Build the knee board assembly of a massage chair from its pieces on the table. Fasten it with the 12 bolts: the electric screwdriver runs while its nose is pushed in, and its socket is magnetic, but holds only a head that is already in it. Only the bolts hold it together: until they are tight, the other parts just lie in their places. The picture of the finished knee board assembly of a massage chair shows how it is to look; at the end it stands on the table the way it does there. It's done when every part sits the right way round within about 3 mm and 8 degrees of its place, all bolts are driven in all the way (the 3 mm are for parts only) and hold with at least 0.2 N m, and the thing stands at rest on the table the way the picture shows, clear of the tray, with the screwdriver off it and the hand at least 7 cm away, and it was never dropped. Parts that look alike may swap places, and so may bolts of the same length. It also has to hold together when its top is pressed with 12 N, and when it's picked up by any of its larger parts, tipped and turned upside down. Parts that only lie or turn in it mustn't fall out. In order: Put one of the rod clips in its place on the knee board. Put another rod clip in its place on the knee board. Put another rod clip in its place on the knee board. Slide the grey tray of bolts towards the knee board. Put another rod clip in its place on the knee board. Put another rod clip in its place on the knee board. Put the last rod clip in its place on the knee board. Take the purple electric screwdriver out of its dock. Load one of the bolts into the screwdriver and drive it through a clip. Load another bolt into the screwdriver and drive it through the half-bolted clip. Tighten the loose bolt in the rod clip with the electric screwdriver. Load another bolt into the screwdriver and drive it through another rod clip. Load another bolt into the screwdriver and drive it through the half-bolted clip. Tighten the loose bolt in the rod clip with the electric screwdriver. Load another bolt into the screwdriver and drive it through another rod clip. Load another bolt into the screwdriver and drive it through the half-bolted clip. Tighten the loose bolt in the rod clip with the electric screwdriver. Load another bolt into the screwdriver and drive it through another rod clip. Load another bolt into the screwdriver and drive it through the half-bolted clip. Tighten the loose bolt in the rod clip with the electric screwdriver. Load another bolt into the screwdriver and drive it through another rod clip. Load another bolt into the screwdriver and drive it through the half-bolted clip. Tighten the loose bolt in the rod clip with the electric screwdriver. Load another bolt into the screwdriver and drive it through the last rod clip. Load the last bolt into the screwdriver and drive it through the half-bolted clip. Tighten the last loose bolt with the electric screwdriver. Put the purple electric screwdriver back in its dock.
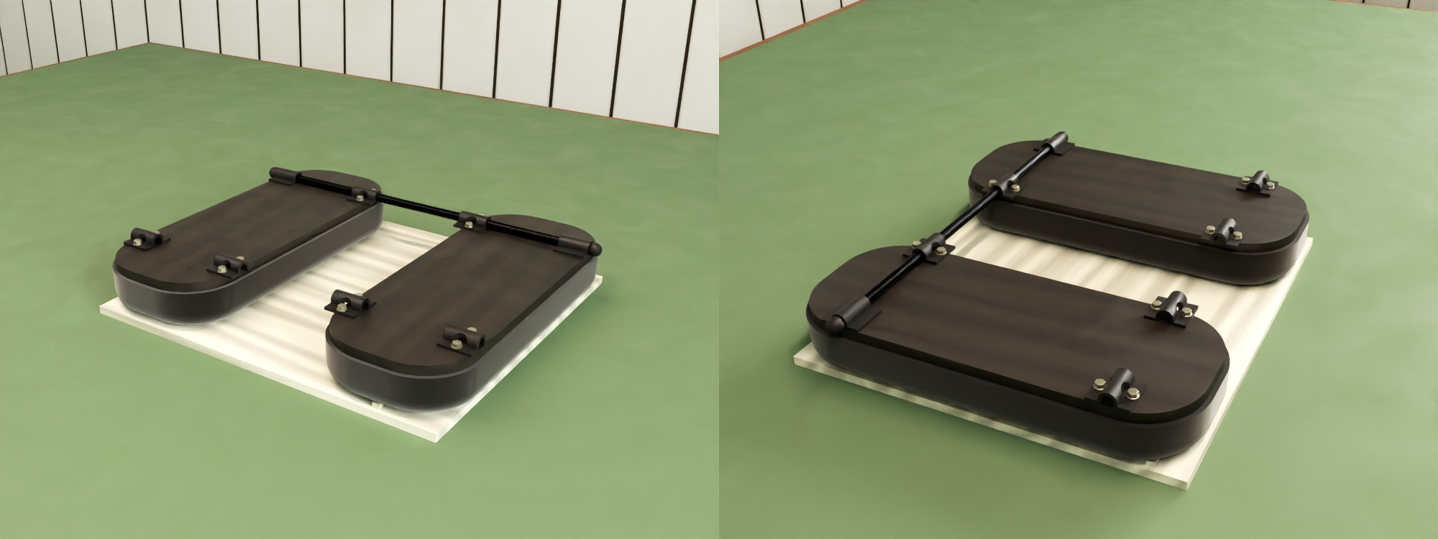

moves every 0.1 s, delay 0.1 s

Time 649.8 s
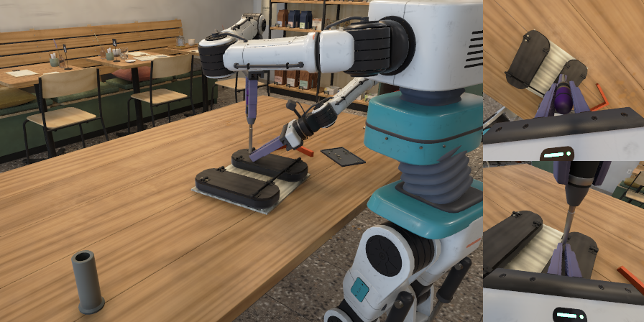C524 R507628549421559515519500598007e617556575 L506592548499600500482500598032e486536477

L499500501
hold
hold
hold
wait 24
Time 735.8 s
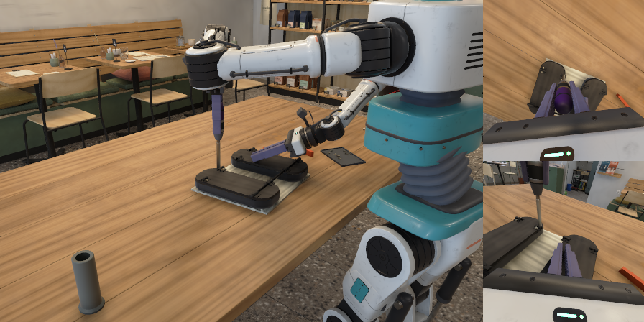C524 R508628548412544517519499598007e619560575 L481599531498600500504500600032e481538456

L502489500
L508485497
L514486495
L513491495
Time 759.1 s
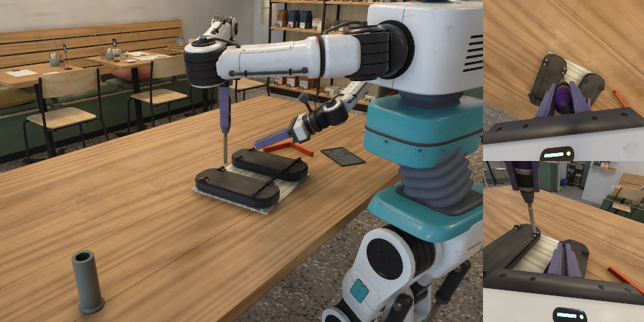C524 R514615551418551526531500595007e617547579 L486593529499600500498500600032e481536455

R532483513493527486500
R533487513492527486500
R534490513490527487500
R535493513489528488500
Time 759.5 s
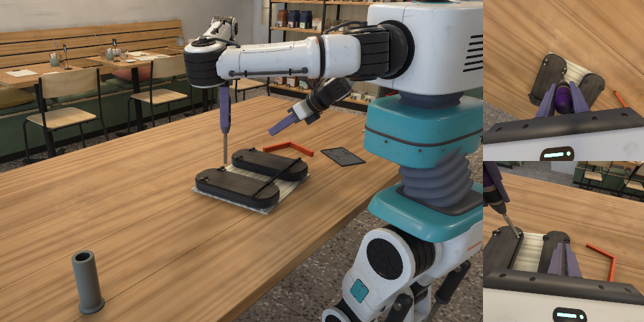C524 R527607556445570546564501577007e614542578 L486593529499600500498500600032e481536455

R535495514488528489500
R535497514487527491500
R534499515486527492500e507501505
R533502515486527494500
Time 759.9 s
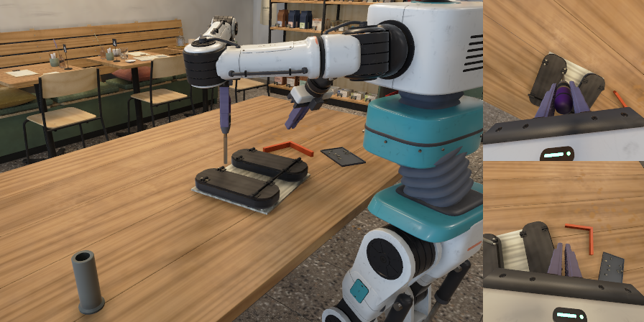C524 R542605562475585547589501545007e615542579 L486593529499600500498500600032e481536455

R532503514486527495500
R531505514485527497500
R531507515485527498500
R531509516485527500500
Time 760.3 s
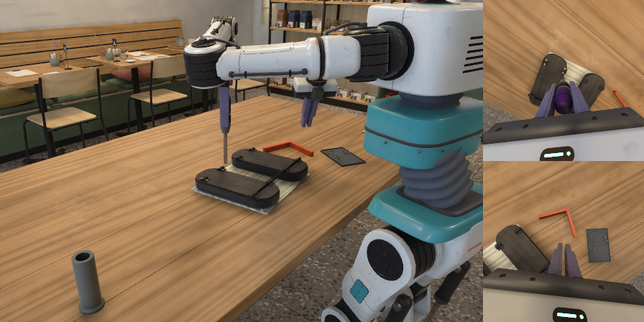C524 R555607568497595532600501506007e624546584 L486593529499600500498500600032e481537455

R530511516485526502500
R529513515485526503500
R528516514485526505500
R526519514486526506500
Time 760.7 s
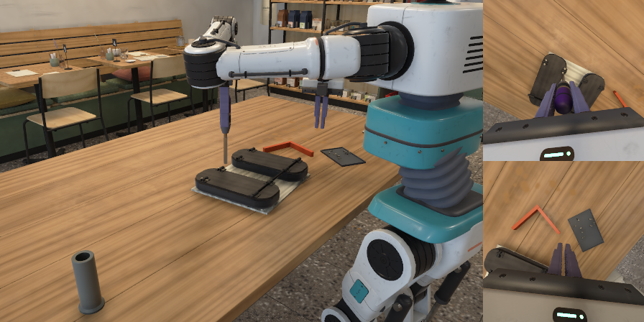C524 R567611574503599512596501471007e636551587 L486593529499600500498500600032e481537455

R524523513487526507500
R520526511488526508500
R515529509490523509500
R510530508492519508500
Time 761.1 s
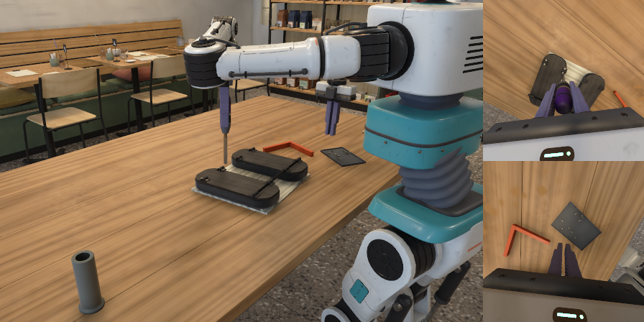C524 R577620580493599492576500436007e656559588 L486593529499600500498500600032e481537455

R507529505495513506500
R504524502498507503500e513506495
R502518501
R501511500
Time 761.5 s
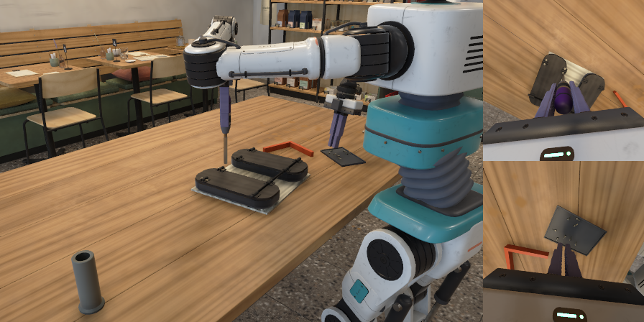C524 R580633582482597486561500421007e667564585 L486593529499600500498500600032e481536455

R500505499500500501500
hold
hold
hold
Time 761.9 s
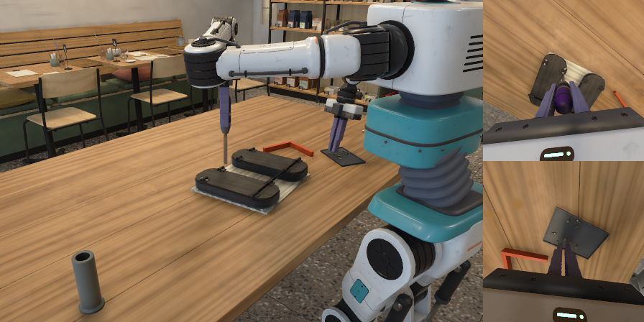C524 R580635582481597486561501421007e668565585 L486593529499600500498500600032e481536455

R500500500
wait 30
R500505501500503500500
R500509501500506499500
R500510500500505499500
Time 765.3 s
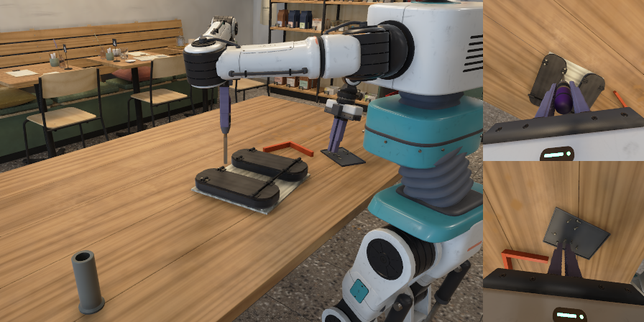C524 R580637583481597487557501418007e667566584 L486593529499600500498500600032e481536455

R500509500500502500500
hold
hold
R500501500
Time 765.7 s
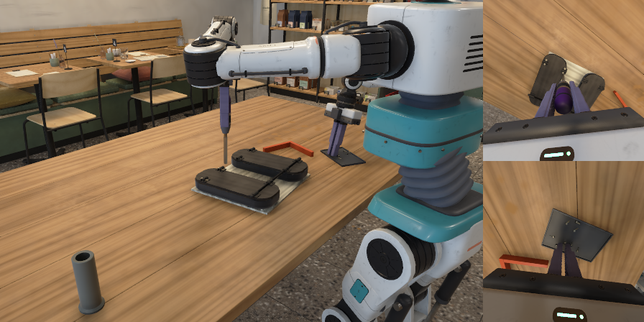C524 R580640583481597488556500417007e667567584 L486593529499600500498500600032e481536455

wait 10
R500501500500500500493
hold
hold
hold
hold
hold
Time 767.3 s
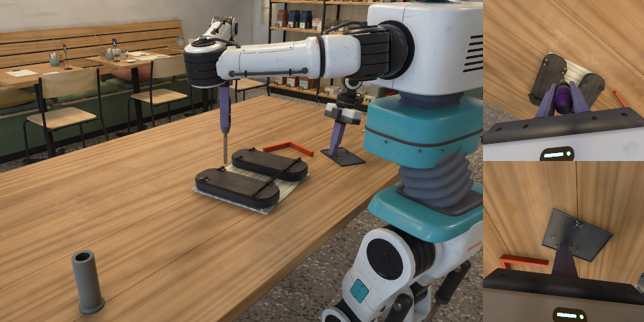C524 R580640583481597488556501417000e667567584 L486593529499600500498500600032e481536455

hold
hold
hold
hold
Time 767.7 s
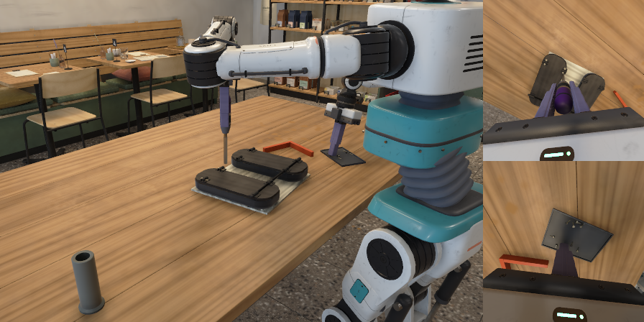C524 R580640583481597488556501417000e667567584 L486593529499600500498500600032e481536455

hold
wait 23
R500501500500500500514
R500501500500500500509
hold
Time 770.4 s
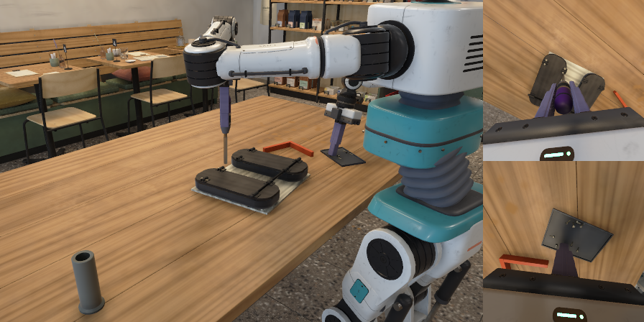C524 R580640583481597488556501417000e667567584 L486593529499600500498500600032e481536455

hold
hold
R501501499
hold
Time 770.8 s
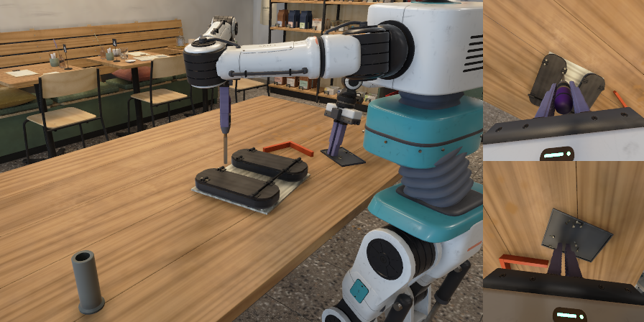C524 R580640583481597488556500417008e667567584 L486593529499600500498500600032e481536455

hold
hold
hold
hold
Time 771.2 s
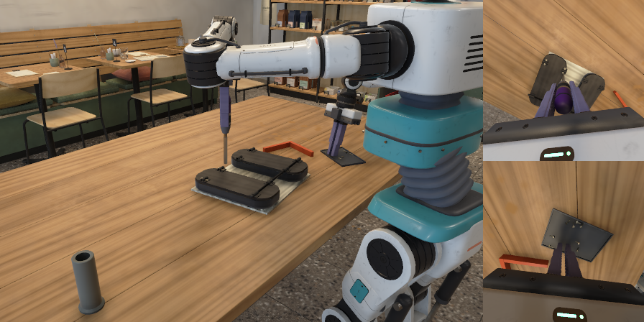C524 R580640583481597488556500417008e667567584 L486593529499600500498500600032e481536455

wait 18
R500498500
R500491500500501500500
R500484501500503501500
R500484501499509501500
R500487502499515501500
